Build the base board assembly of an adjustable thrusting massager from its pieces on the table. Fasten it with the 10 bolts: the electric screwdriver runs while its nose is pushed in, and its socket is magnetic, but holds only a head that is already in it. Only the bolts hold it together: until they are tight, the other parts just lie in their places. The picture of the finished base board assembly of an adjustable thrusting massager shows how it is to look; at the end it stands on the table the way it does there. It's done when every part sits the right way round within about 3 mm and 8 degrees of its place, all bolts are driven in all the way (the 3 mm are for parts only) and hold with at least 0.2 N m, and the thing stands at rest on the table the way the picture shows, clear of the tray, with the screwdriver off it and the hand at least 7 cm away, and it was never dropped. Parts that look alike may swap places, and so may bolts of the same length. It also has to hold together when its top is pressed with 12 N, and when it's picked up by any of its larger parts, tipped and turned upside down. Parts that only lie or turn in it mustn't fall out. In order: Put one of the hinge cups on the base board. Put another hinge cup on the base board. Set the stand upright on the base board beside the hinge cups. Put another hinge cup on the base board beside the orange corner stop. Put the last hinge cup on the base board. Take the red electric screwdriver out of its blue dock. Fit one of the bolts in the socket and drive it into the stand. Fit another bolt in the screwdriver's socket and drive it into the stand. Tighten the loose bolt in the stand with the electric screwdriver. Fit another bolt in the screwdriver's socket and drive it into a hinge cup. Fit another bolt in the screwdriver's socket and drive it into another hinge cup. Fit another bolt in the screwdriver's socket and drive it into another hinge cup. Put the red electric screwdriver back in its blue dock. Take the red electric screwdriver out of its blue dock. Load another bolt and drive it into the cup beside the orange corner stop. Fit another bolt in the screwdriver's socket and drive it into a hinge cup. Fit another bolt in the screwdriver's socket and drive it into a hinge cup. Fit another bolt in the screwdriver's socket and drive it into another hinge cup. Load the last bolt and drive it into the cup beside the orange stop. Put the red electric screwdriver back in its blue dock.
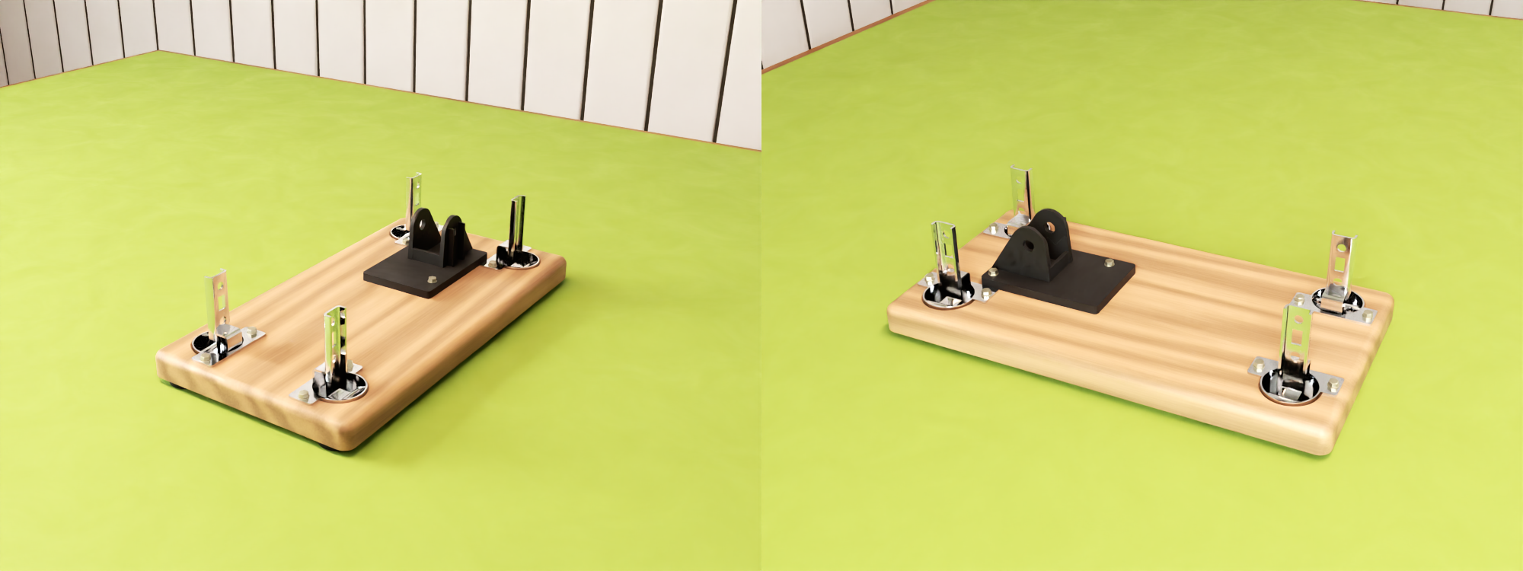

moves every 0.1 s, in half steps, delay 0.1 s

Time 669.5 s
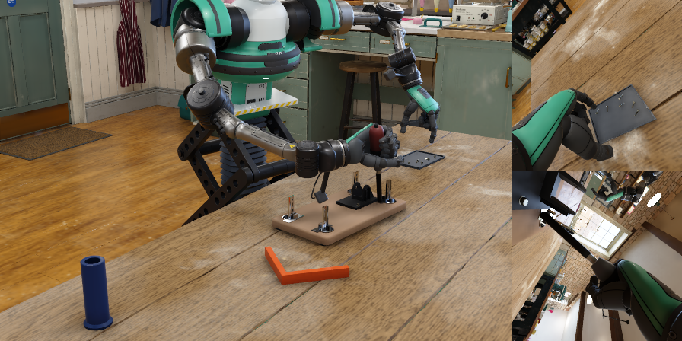C518 R584611608594505466534480592000t535564603i520537569m505536569r491531566l479529565e476593660 L620633735487599511423483561051t515499624i515408625m506457574r490459566l479461560e611560828

R493470488
R496474493r498509484
R499488498
hold
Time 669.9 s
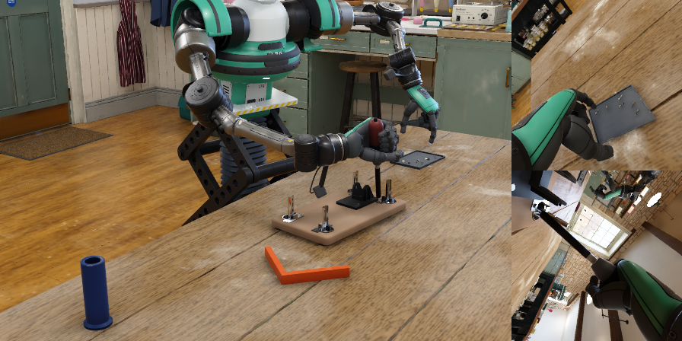C518 R584607606594505466534480592000t535564603i520537569m505536569r491531566l479529565e475591659 L620633734487599511423483561051t515499624i515408625m506457574r490459566l479461560e611560828

hold
hold
hold
hold
hold
hold
hold
Rr499509485
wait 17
Rl499510483
Rr499509484
hold
hold
hold
hold
hold
hold
Ri500506488
hold
hold
hold
hold
hold
hold
hold
hold
Rr498509485
hold
hold
Ri501506488
hold
hold
hold
hold
hold
Rr499509485
hold
L500500500500502500500
L501504502500508500500
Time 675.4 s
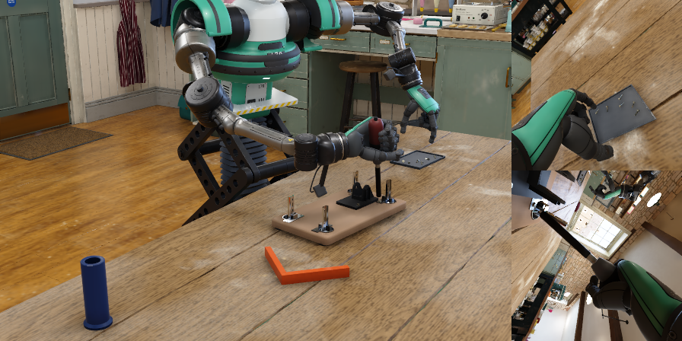C518 R584607606594505466534481592000t535564603i520537569m505536569r491531566l479529565e475591659 L620633735487599511423483561051t515499624i515408625m506457574r490459566l479461560e611560828

L504510502500516500500
L506518503500524500500
L508524502500530500500
L505528502500530500500
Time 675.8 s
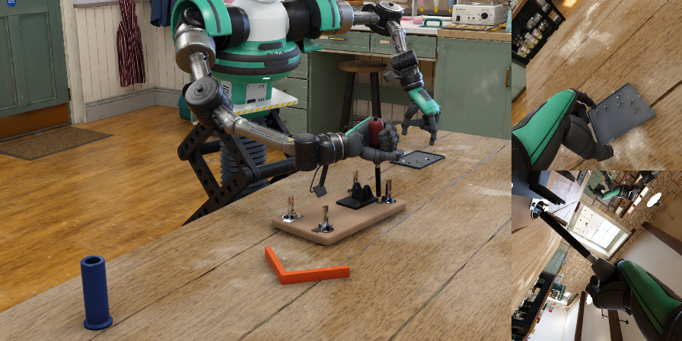C518 R584607606594505466534481592000t535564603i520537569m505536569r491531566l479529565e475591659 L621635735488599512430483569051t515499624i515408625m506457574r490459566l479461560e611560829

L504528502497524499500
L501526502497514499500
L501524502
L496518498
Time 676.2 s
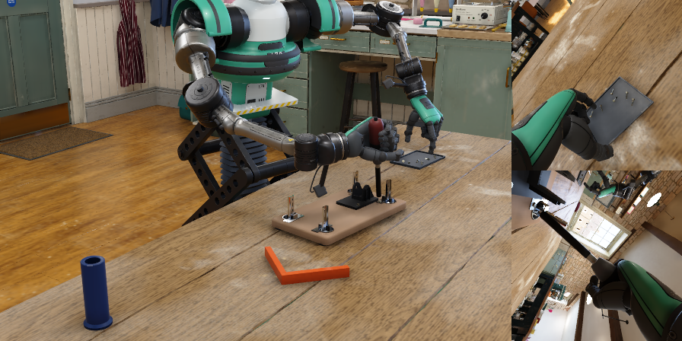C518 R584607606594505466534481592000t535564603i520537569m505536569r491531566l479529565e475591659 L622641735491599514443483580051t515499624i515408625m506457574r490459566l479461560e611560829

L495510496
L493504495
L488502495
L486500496
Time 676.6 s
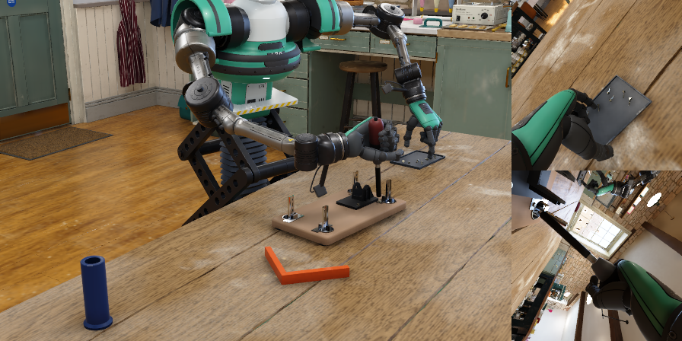C518 R584607606594505466534481592000t535564603i520537569m505536569r491531566l479529565e475591659 L621644734491599514443483580051t515499624i515408625m506457574r490459566l479461560e611562828

L487498498
L487498501
L488500502
L489498504
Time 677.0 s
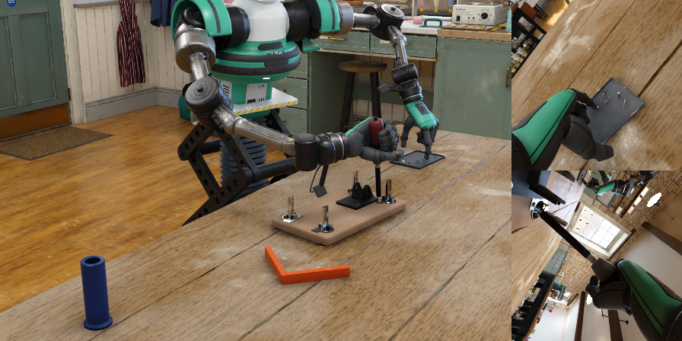C518 R584607606594505466534481592000t535564603i520537569m505536569r491531566l479529565e475591659 L618644734491599514443484580051t515499624i515408625m506457574r490459566l479461560e612563827

L488494507t500499500i500502499
Rl500510482 L491482505t500496497i500509489
L498468501t500491491i501513483
L507470496496500500500t501487483i501510486
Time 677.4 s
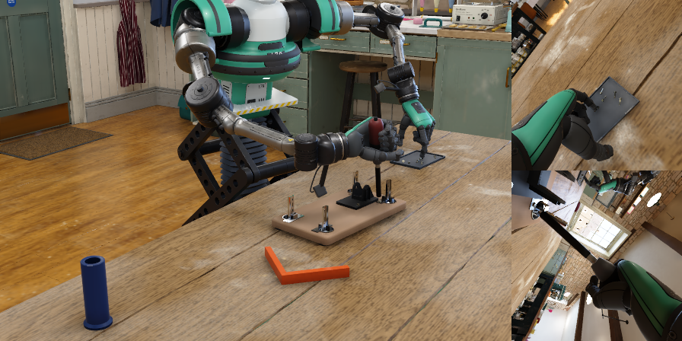C518 R584607606594505466534481592000t535564603i520537569m505536569r491531566l479529565e475591659 L616643735491599514443484580047t515497624i515414622m506457574r490459566l479461560e611562828

Rl499510483 L515482494490500499500t501490486i501510494
L520494491489500497500t501490491i501510498
L520500491488500495500t500491497i501511499
L520502491486500496500t501489499i501508500
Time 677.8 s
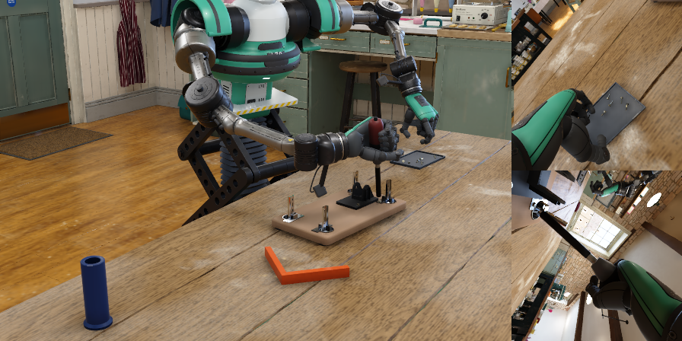C518 R584607606594505466534481592000t535564603i520537569m505536569r491531566l479529564e475591659 L619639733492599508443489581025t517482607i517429608m506457574r490459566l479461560e610559830

L521502493486498496500t501491500
L517504493487498498500i501504500
L515504494489500497500t500496500i500501500
L511500496t500501499i501506498m500500499l500500499
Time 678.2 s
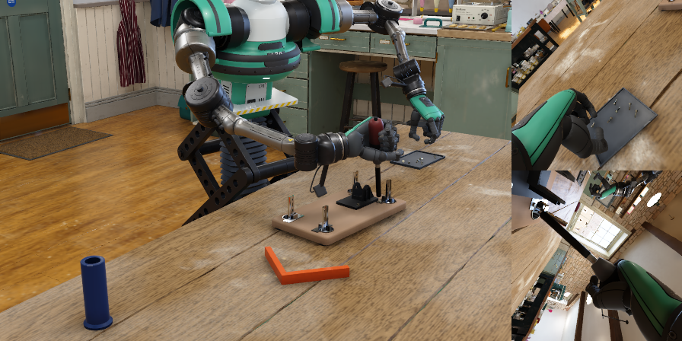C518 R584607606594505466534481592000t535564603i520537569m505536569r491531566l479529564e475591659 L623639731494600499442497581009t518470607i518437608m506457574r490459566l479461560e610558831

L504498500497500499500t500494496i502512495m500500497r500500497l500500497
L500498500t501485492i503517490m500500497l501500497
Rl499510483 Lt502484492i503512492m500500497r500500497l501499497
Lt500504502i498489505m500500503r500500502l500500502
